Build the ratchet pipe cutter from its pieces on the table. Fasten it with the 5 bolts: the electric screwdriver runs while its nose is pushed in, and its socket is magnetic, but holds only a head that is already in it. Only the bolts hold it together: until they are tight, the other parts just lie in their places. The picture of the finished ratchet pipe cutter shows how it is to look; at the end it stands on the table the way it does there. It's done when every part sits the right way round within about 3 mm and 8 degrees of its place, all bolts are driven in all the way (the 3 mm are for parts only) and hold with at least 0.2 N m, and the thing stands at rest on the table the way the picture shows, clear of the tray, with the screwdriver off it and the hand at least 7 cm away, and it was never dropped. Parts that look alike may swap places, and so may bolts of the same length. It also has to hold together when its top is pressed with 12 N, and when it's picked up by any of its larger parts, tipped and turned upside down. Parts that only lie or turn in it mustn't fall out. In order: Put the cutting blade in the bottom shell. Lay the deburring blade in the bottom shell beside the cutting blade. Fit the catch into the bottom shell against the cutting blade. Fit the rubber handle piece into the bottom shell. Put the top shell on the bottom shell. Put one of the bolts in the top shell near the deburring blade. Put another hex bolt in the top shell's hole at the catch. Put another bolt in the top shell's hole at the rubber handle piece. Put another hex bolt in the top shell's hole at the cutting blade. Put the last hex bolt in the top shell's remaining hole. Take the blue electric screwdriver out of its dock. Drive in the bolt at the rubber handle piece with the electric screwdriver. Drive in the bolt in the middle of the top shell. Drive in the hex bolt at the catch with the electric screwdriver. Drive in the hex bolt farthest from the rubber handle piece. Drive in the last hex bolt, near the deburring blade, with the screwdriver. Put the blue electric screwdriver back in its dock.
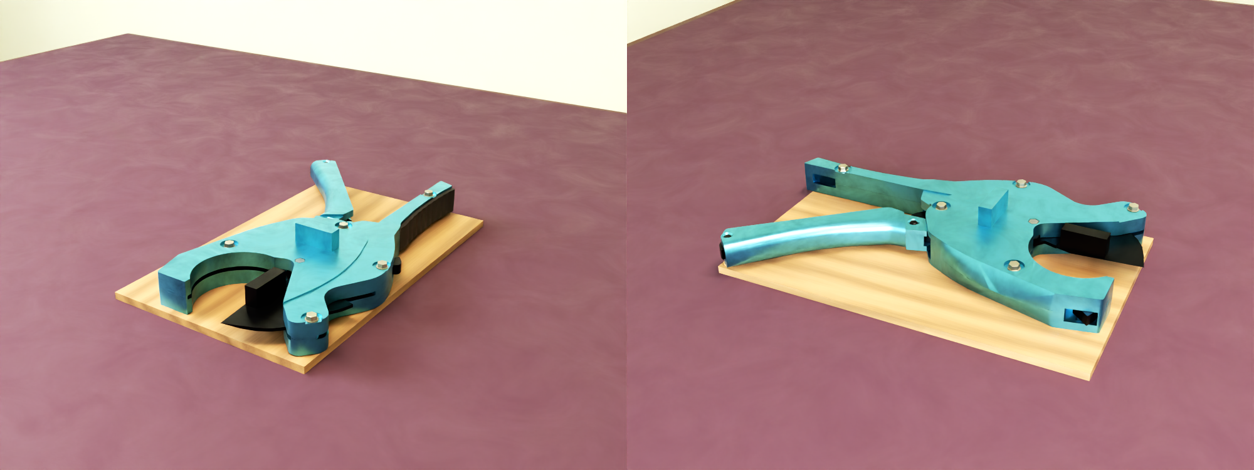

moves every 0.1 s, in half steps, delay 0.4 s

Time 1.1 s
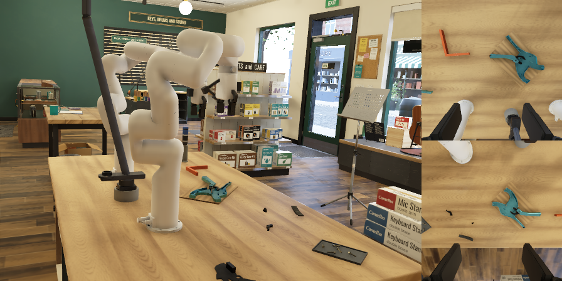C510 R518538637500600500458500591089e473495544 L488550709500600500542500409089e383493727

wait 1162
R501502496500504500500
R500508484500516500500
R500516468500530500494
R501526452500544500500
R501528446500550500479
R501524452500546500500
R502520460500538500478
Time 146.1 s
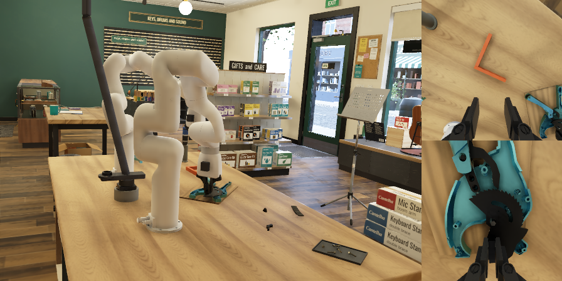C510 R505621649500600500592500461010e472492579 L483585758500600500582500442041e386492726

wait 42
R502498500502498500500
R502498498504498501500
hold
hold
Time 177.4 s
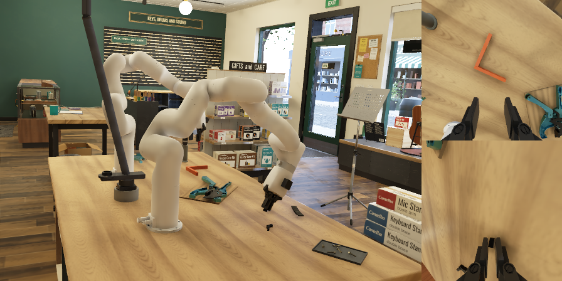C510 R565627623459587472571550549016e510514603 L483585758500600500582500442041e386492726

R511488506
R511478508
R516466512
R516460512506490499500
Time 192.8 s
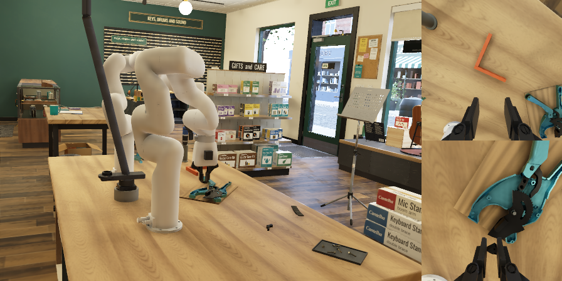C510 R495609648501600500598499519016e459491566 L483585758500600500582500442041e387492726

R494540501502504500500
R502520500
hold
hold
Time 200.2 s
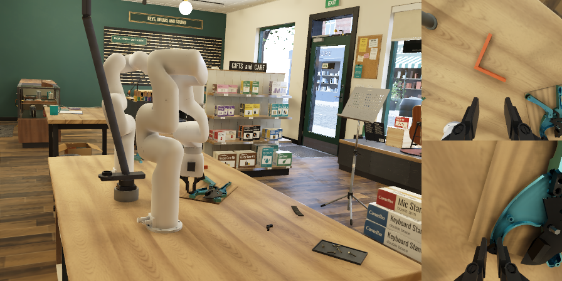C510 R486623651500600500600500499016e467491578 L483585758500600500582500442041e386492726

R500504500
R500504500
R500504500
R500506500
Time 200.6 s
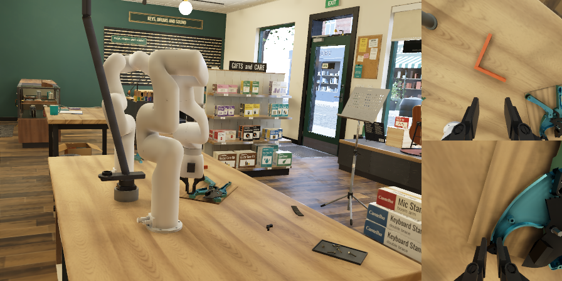C510 R486624651500600500600500499016e468491579 L483585758500600500582500442041e386492726

hold
hold
R500504500
hold
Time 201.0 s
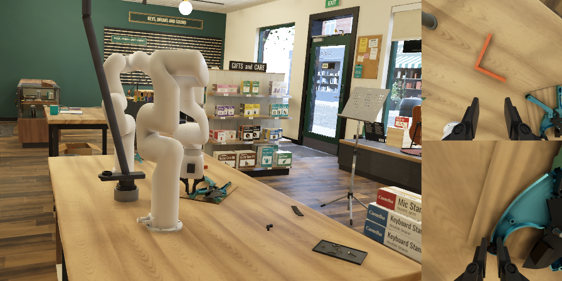C510 R486625651500600500600500499016e468492579 L483585758500600500582500442041e386492726

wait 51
R500502500500500500515
R500500500500500500504
R500500500500500502507
hold
hold
hold
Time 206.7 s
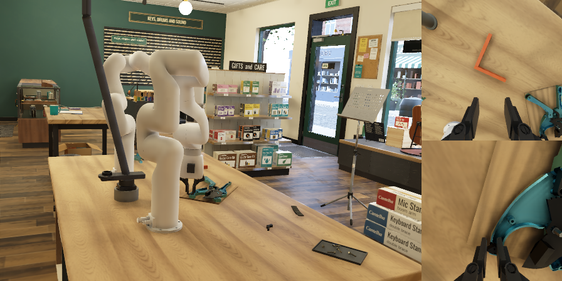C510 R486625651500600500600500499016e469492579 L483585758500600500582500442041e386492726

R500490500
R500472498
R502450498502502498500
R507438495500508500500
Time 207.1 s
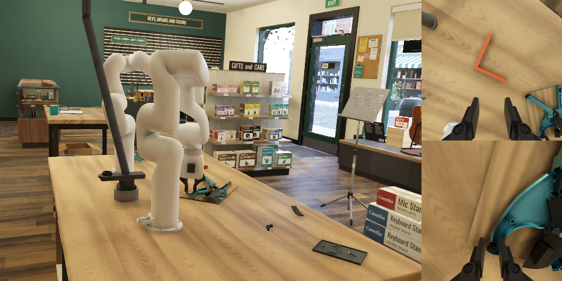C510 R486624651499600500600501499023e469492579 L483585758500600500582500442041e386492726

R516448486498524500500
R530472476498546500500
R539494465498558500505
R545498464500562500500
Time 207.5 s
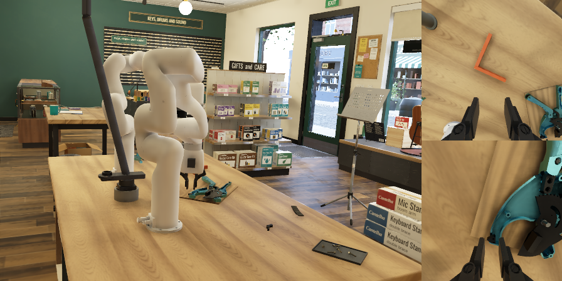C510 R486615651500600500600500496023e461491571 L483585758500600500582500442041e387492726

R545496464500564500500
R544498462498564500500
R541498463498560500500
R544500460498562500500
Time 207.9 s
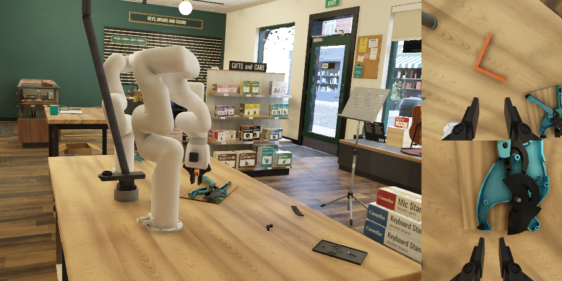C510 R493612645500600500593500464023e457492566 L483585758500600500582500442041e387492726

R543498464500560498500
R545496464498562498500
R544498462498562500500
R544498462500562498500
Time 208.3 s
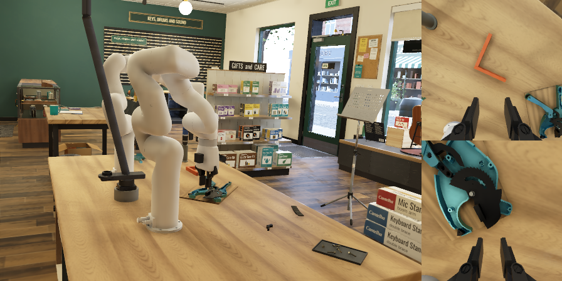C510 R502611637499600499565500424028e454492564 L483585758500600500582500442041e386492726

R542502461498562498500
R541500463498562498500
R541498465500560500500
R543498464500562498500
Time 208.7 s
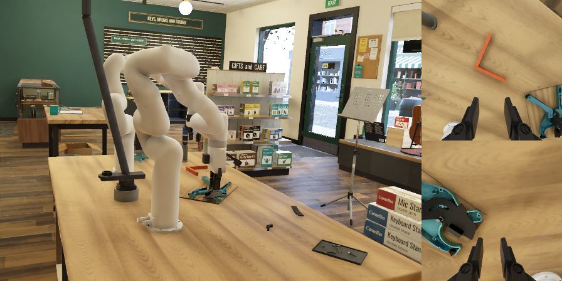C510 R513611628500600500518500402028e450493565 L483585758500600500582500442041e386492726

R541498463498562498500
R541498463498560498500
R544496462498560498500
R542496461500562500500
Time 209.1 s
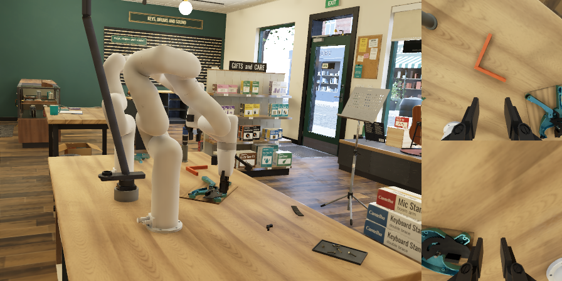C510 R521611621500600500476500403028e450493567 L483585758500600500582500442041e386492726

R541496463500562498500
R542498461498560498500
R546500462498562498500
R545502464500562498500
